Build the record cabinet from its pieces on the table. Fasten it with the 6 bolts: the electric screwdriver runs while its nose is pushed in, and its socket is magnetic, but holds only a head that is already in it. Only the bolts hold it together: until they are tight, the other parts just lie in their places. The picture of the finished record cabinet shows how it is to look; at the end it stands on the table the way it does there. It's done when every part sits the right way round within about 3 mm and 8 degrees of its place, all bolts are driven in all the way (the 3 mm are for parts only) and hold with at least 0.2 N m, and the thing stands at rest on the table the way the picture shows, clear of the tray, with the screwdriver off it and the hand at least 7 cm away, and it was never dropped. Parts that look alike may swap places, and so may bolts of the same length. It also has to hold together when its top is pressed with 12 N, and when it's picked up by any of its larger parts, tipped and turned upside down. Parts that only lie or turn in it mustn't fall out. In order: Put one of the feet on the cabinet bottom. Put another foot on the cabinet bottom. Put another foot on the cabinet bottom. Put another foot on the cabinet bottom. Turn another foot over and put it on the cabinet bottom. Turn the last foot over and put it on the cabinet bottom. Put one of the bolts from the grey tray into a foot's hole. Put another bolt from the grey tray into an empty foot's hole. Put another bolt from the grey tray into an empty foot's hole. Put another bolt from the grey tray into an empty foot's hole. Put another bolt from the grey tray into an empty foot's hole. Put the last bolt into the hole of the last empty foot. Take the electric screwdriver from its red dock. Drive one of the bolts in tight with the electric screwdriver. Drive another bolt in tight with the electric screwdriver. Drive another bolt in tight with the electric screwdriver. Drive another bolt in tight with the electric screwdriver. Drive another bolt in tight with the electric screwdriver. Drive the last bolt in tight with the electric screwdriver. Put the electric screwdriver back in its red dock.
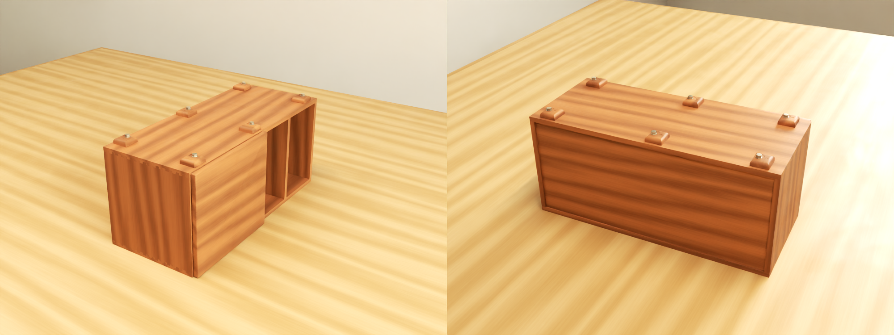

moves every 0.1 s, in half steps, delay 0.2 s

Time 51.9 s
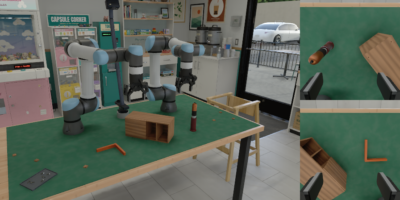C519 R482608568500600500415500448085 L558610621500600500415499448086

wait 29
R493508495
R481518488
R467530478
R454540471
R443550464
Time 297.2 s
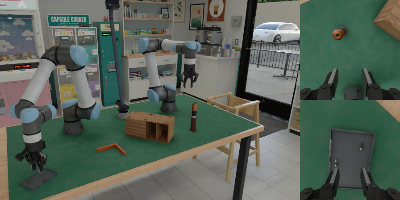C519 R361674495498600499407498537036 L568609652500600499402499480040

R475526484
R490524494
R499514498
R500506500
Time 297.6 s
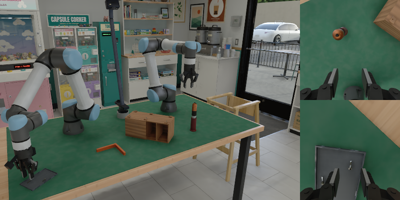C519 R353679490500600500406500534036 L568609652500600500402500480040

hold
hold
hold
hold
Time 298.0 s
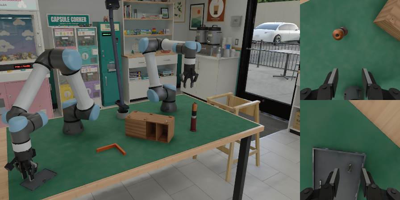C519 R353681490500600500406500534036 L568609652500600500402500480040

hold
hold
hold
hold
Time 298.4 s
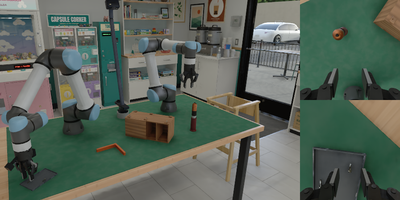C519 R353681490500600500406500534036 L568609652500600500402500480040

hold
hold
hold
R500502500500500500474
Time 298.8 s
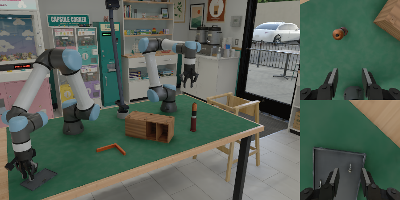C519 R353681490500600500406500534036 L568609652500600500402500480040

R499506498500502500500
R499510498500504500500
R499510498500506500500
R499508498
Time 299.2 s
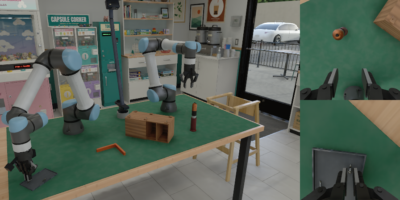C519 R353682490500600500406500535010 L568609652500600500402500480040

R500508500
R500506500
R500506500
R500506500
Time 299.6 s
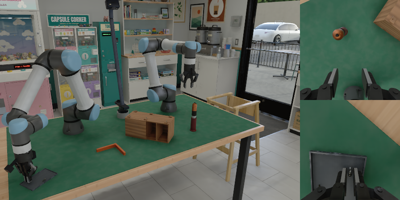C519 R353683490500600500407500537010 L568609652500600500402500480040

R501506502
R500506500
R500506500
R500504500
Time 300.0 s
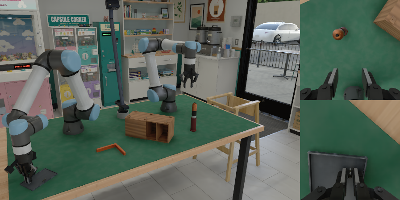C519 R353685490500600500407500537010 L568609652500600500402500480040

R500500500
hold
hold
hold
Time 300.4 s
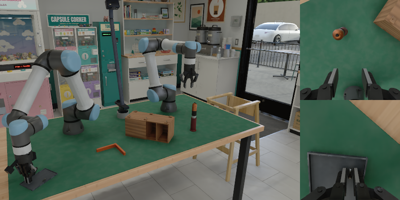C519 R353685490500600500407500537010 L568609652500600500402500480040

hold
hold
R500500500500500500497
R500500500500500500497
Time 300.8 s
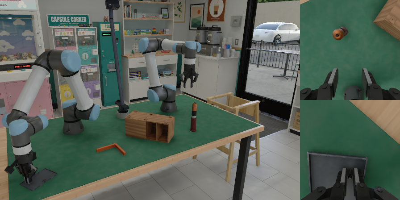C519 R353685490500600500407500537010 L568609652500600500402500480040

hold
hold
hold
hold
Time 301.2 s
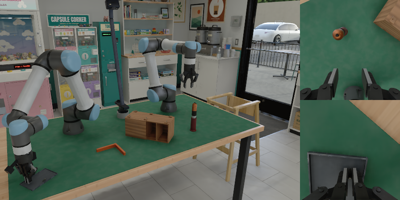C519 R353685490500600500407500537006 L568609652500600500402500480040

hold
hold
hold
hold
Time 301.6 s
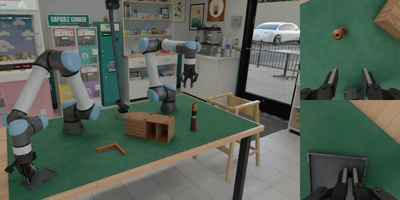C519 R353685490500600500407500537006 L568609652500600500402500480040

hold
hold
hold
hold
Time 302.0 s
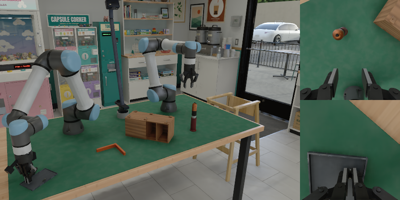C519 R353685490500600500407500537006 L568609652500600500402500480040

hold
hold
hold
hold
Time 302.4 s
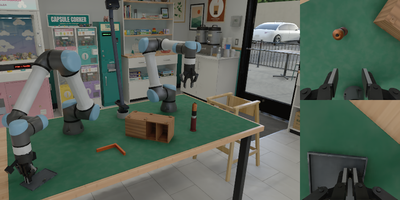C519 R353685490500600500407500537006 L568609652500600500402500480040

hold
hold
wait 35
R498490501
R498480501
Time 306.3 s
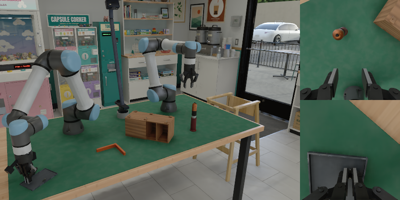C519 R353685490500600500407500537006 L568609652500600500402500480040

R503482501500504500500
R509494504500508500500
R517498506500512500500
R525498507500518500500
